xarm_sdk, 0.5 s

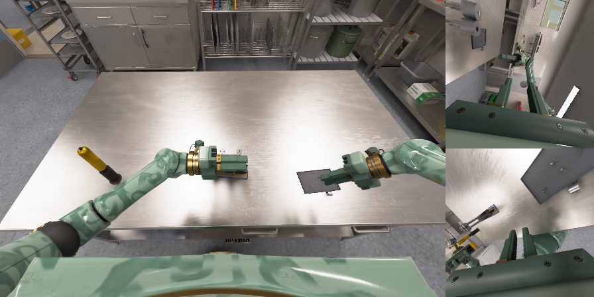R 363 -339 904, 8 62 -78, -38 -70 -60, 13. L 370 -57 997, 0 -100 0, 0 0 100, 32. Base. Head 0 55. Camera 117 0 1431, 57 0 -82, 0 -100 0
right.set_servo_cartesian([362.6, -339.3, 904.1, -142.4, 10.5, -20.5])
right.set_gripper_position(100)
left.set_servo_cartesian([369.8, -57.0, 996.9, 89.8, 0.2, 0.1])
left.set_gripper_position(247)
base.move(0.0, 0.0, 0.0)
head.move(0.0, 54.9)

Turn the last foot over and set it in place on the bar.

right.set_servo_cartesian([358.9, -366.9, 878.3, -154.3, 12.4, -40.7])
right.set_gripper_position(152)
left.set_servo_cartesian([369.7, -57.1, 996.9, 90.0, 0.1, 0.1])
